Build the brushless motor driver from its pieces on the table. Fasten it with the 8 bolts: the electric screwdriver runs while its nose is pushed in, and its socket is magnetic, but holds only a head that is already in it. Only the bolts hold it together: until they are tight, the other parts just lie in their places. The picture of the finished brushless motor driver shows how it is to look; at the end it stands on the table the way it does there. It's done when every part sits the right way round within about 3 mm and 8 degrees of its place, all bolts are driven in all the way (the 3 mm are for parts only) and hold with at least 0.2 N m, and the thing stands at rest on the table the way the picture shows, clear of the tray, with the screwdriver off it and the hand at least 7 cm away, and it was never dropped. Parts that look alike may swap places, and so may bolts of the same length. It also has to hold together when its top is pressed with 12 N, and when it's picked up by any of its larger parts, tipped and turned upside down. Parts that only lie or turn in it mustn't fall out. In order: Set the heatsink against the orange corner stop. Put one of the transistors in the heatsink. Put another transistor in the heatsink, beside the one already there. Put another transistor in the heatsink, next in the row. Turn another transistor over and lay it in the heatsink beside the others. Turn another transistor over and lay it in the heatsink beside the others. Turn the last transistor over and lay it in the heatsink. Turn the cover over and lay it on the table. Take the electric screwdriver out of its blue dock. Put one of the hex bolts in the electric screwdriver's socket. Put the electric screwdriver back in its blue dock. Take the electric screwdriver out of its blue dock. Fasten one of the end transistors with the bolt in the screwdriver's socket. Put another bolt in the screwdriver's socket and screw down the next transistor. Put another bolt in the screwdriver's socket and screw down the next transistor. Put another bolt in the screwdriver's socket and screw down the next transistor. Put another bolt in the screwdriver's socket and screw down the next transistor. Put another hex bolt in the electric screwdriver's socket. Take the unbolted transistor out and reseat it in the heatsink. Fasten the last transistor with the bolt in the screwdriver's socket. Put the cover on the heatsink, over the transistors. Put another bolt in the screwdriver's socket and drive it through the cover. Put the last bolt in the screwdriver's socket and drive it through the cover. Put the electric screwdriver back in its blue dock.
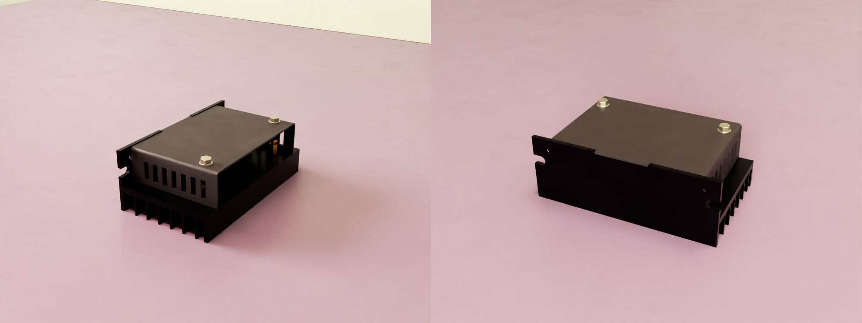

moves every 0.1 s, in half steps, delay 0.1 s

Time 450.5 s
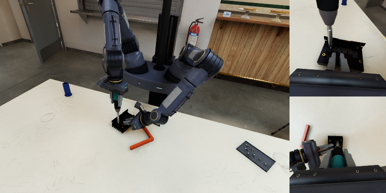C535 R474625408500600499413500550033e462516468 L484658411428557540549500587011e569561401

hold
hold
hold
hold
hold
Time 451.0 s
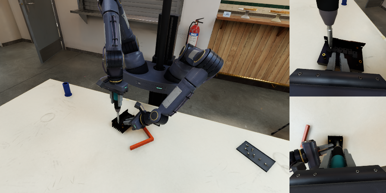C535 R474625408500600499413500550033e462516468 L484658411428557540549500587011e569561401

hold
hold
hold
hold
hold
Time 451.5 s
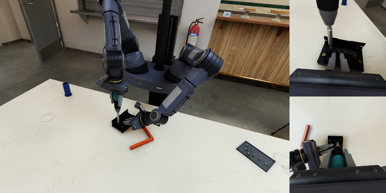C535 R474625408500600499413500550033e462516468 L484658411428557540549500587011e569561401

hold
hold
hold
hold
